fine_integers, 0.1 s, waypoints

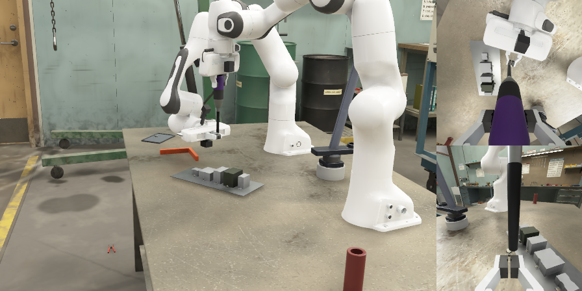R 388 -166 885, -43 90 0, 90 43 0, 3. L 385 -152 1086, 1 0 -100, -75 -66 0, 37. Camera 793 1525 1346, -23 -93 -27, -97 23 1
38844,-16641,88531,-8815,-13835,-8762,273,38541,-15241,108604,28620,-12926,124,3685

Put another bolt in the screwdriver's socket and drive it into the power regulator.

38873,-16745,88491,-8816,-13836,-8760,609,38544,-15248,107921,28619,-12995,78,0
